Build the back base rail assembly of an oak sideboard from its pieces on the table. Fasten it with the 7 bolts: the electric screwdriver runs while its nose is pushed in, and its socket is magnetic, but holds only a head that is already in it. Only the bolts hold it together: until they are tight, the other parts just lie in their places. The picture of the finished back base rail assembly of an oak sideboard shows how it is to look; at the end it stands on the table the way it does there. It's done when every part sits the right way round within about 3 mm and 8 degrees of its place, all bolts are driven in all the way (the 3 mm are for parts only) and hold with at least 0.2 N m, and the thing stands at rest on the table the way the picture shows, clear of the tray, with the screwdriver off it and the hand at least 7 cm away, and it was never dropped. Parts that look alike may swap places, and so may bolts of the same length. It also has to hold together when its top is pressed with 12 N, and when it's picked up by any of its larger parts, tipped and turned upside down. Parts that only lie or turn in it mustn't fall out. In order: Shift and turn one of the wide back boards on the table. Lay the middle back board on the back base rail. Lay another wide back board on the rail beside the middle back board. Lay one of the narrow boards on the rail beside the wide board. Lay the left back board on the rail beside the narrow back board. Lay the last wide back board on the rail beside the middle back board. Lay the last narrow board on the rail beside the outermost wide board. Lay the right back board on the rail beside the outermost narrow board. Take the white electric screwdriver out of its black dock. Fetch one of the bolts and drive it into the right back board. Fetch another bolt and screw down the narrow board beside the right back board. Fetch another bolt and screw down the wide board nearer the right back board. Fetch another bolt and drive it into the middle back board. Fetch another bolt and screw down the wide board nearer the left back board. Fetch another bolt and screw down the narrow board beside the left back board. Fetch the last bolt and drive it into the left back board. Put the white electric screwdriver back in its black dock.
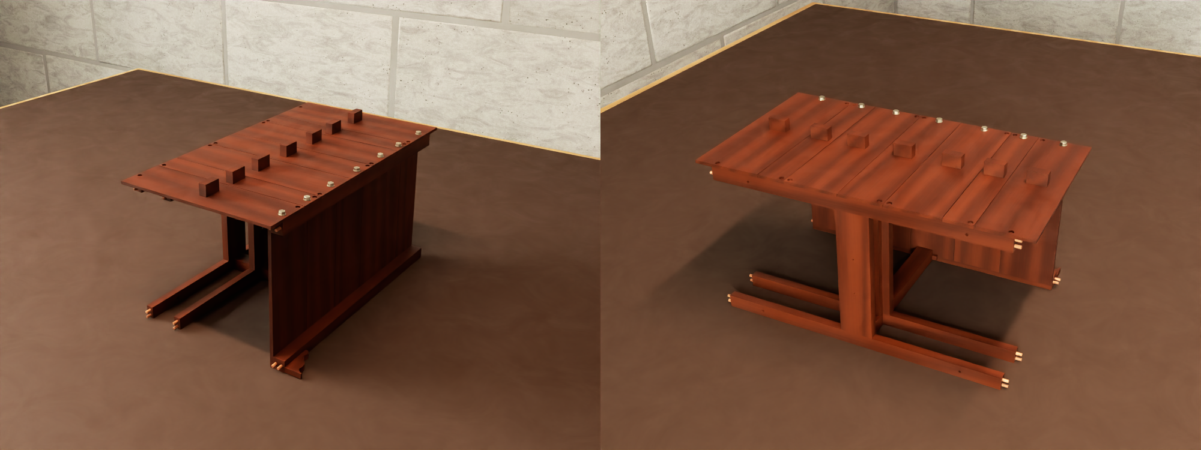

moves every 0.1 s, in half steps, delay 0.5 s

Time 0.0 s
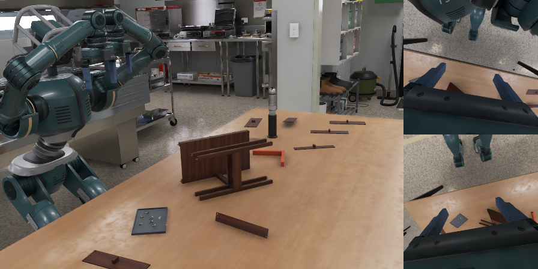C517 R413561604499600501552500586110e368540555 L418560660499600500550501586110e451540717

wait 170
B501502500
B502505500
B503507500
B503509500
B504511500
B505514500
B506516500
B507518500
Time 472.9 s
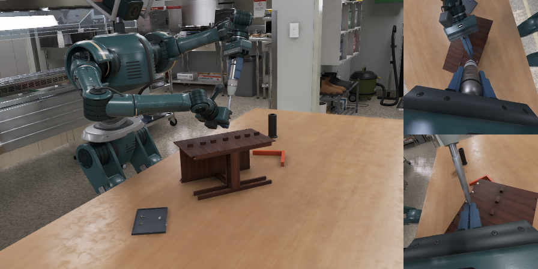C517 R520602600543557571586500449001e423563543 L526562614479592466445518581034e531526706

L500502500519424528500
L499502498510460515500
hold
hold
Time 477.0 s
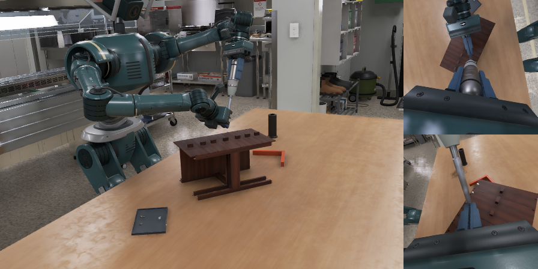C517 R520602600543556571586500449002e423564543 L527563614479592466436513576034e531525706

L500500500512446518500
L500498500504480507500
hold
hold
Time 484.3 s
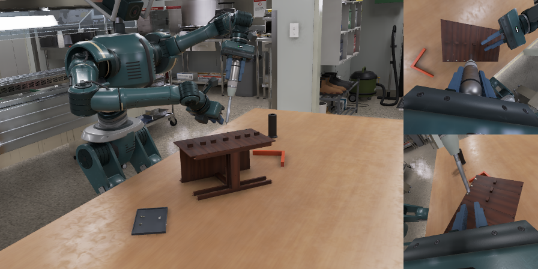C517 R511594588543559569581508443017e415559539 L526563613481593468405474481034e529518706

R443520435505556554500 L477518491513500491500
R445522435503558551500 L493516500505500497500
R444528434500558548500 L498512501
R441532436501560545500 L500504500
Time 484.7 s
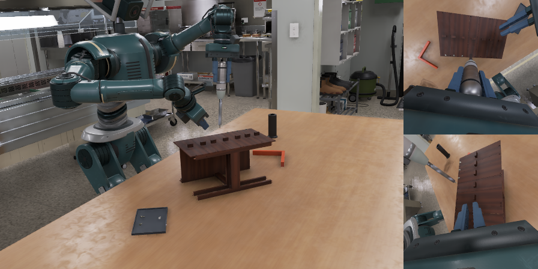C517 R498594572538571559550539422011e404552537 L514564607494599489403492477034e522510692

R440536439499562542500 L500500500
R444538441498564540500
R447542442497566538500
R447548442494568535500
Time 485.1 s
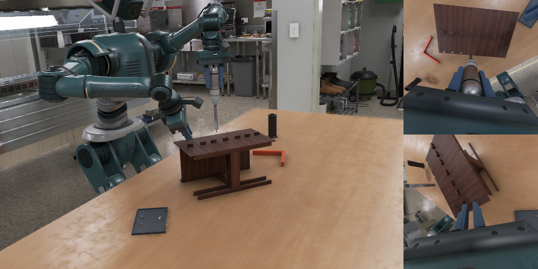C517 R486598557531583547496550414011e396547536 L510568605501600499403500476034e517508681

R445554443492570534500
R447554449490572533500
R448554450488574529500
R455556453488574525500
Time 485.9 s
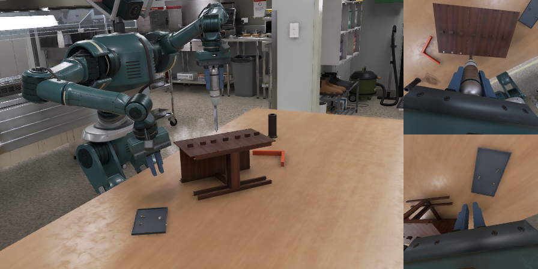C517 R462618532512598518407518468011e385546537 L510569605501600499403500476034e518508681

R487560487493524504500
R492544496497510502500
R494526499497504499500
R498512501
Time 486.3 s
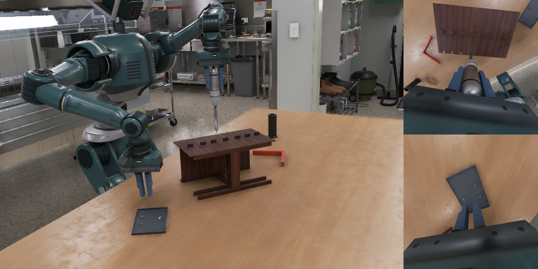C517 R454631522502600503402502520011e385548537 L510569605501600499403500476034e518509681

hold
hold
hold
hold
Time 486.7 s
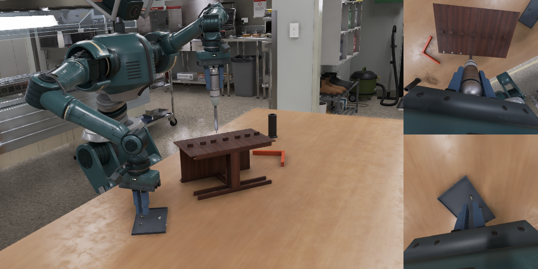C517 R451642520499600499407499536011e387551537 L510569605501600499403500476034e518509681

hold
hold
hold
hold
hold
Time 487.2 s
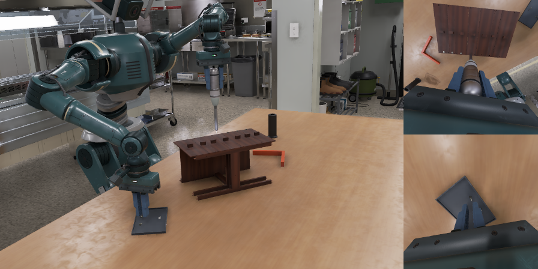C517 R451643520500600498407500537011e387551537 L510569605501600499403500476034e518509681

hold
hold
hold
hold
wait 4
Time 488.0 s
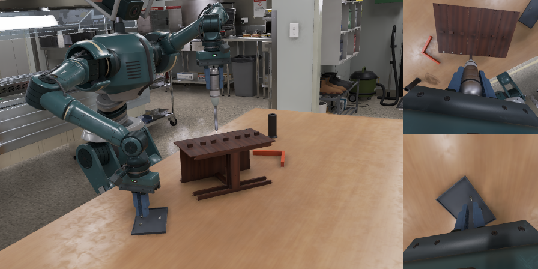C517 R451643520500600498407500537011e387551537 L510569605501600499403500476034e518509681

hold
hold
hold
hold
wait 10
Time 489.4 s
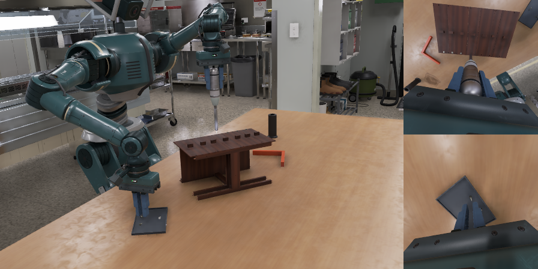C517 R451643520500600498407500537011e387551537 L510569605501600499403500476034e518509681

hold
hold
hold
hold
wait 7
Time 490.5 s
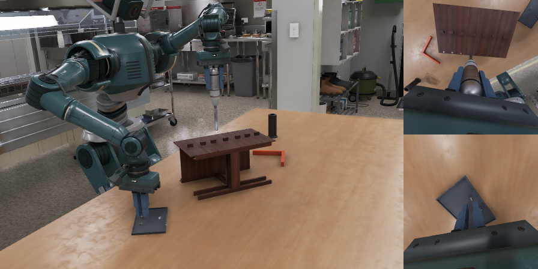C517 R451643520500600498407500537011e387551537 L510569605501600499403500476034e518509681

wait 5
R498504501500498500500
R496512501500496500500 L498502501
R496522501500494500500 L498504501
R497530499
R499528498500498500500 L500502500
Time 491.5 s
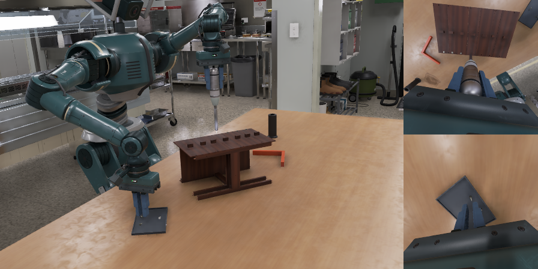C517 R451643520500600498407500537011e387551537 L510569605501600499403500476034e518509681

R499518498
R499508498500498500489 L498502501
hold
R500502500500500500500 L500502500
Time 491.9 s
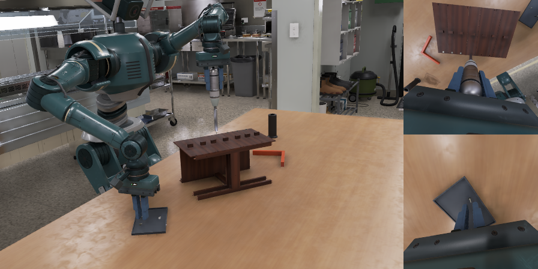C517 R451646520500600498406500534011e388552537 L510570605501600499403500476034e518509681

R502502499
hold
hold
L500502500
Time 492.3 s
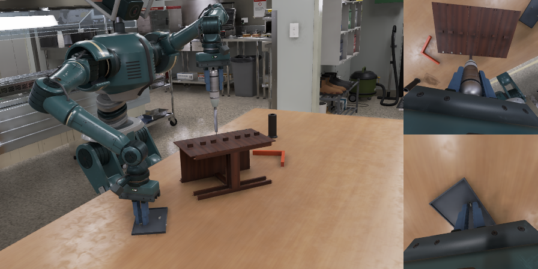C517 R450650520499600498406500533006e389554537 L509570605501600499403500476034e518509681

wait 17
L499500498
L499496498
L499494498
L501492497
hold
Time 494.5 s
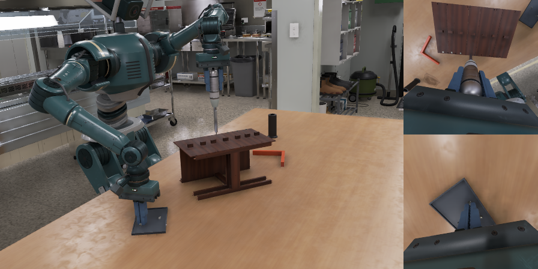C517 R450650520499600498406500533002e390554537 L509570605501600499403500476034e518509681

hold
L500498500
L500500500
L500502500
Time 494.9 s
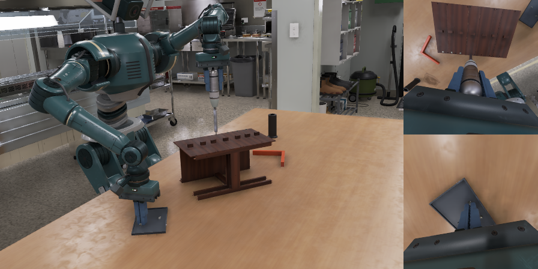C517 R450650520499600498406500533002e390554537 L509570605501600499403500476034e518509681

L500502500
L500502500
L500502500
hold
L500500500
hold
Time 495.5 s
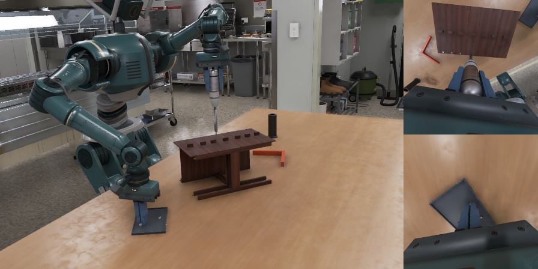C517 R451650520499600498406500533002e390554537 L509570605501600499403500476034e518509681

hold
hold
hold
hold
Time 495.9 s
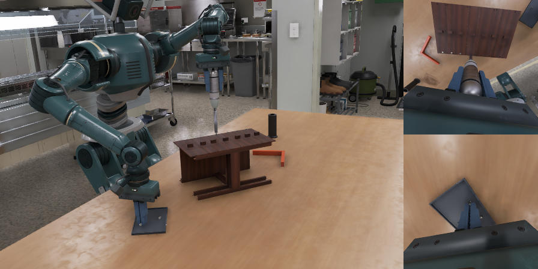C517 R451650520499600498406500533002e390554537 L509571605501600499403500476034e518509681

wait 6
R500500500
R500490500
R500474500
R502448503502496499500
R506428508503486498500
R516416521508470494500e479472502
R526418533512456492500
R533424546513444487500 L499504503
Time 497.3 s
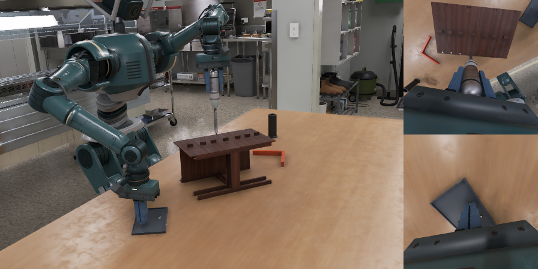C517 R451649520499600498406500533002e389554537 L509571605501600499403500476034e518509681

R534430555515434483500 L499512503
R540436560515430478500 L498512501
R546444563513432477500 L498512501
R547450565512434475500 L498512501
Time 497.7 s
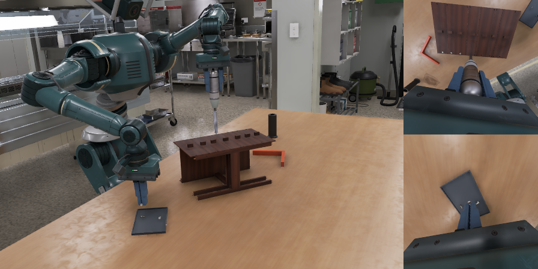C517 R453633523503600503402502518002e384549537 L509571605501600499403500476034e518509681

R549450566510434472500
R552454568508434468500
R555458569505436468500e528492496
R558462570504440466500 L500508500e498506497
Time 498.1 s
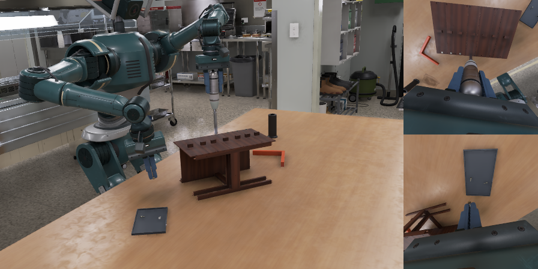C517 R461618535512598516406516470002e383546538 L509572605501600498403501476034e518509681

R559466571505440463500e533500495
R557470572503440462500
R558470574501442458500
R558478574499442455500 L500510500
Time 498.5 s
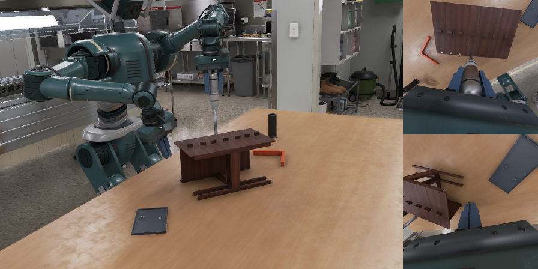C517 R471607549521593531437536432002e386546537 L509573605501600498403501476034e519509681

R558480570497442452500 L500510500
R560486568496442447500
R557492565495444446500
R554498560495444441500e538528506 L500510500
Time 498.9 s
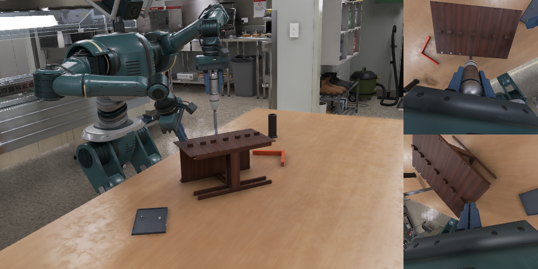C517 R484600565528585544485549414002e394545536 L509573605501600498403501476034e518509681

R550504558493446438500 L502510499
R545520554491452439500
R539534548491460446500
R524542530494476466500 L500510500
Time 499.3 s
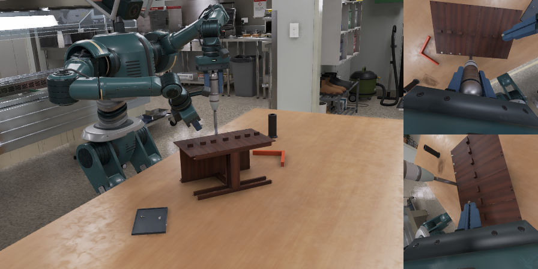C517 R497596581536574557540543419002e403549536 L509573605501600498403501476034e518510681

R509544513497488481500
R501534502
R500522500
R500514500
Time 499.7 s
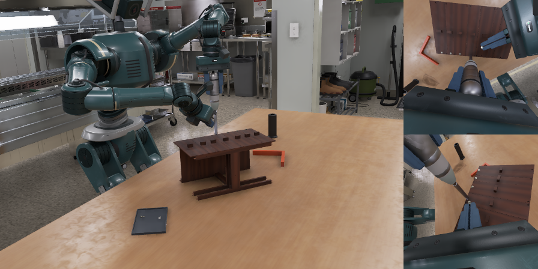C517 R507599594542560568580511441002e411557538 L509573605501600499403500476034e518509681

R500510500
R500510500
R500510500
R502510499
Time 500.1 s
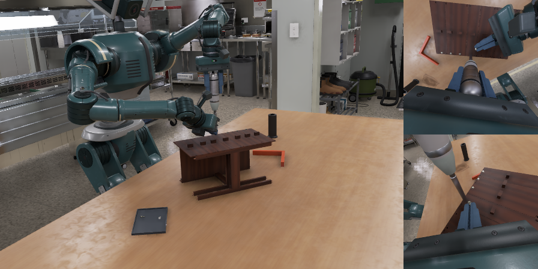C517 R509606596544556571585499448002e413565541 L509573605501600499403500476034e518509681

R502508499 L501510502
hold
hold
hold
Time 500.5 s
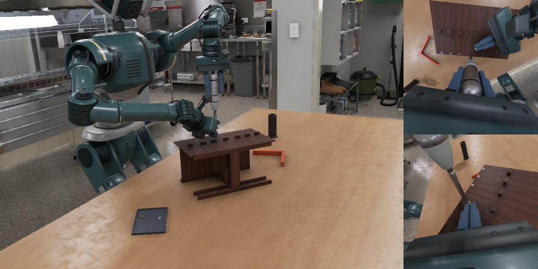C517 R509609597544556571585499448002e413566541 L509573605501600499403500476034e518509681

hold
hold
hold
hold
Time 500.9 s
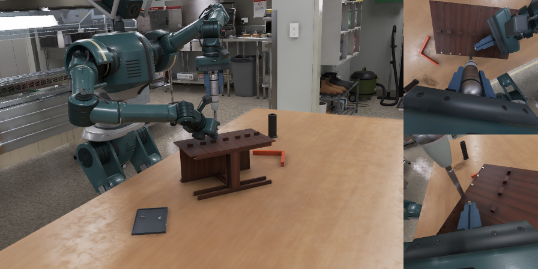C517 R509610597544556571585499448002e413566541 L509574605501600498403500476034e519509681

hold
hold
L500508500
hold
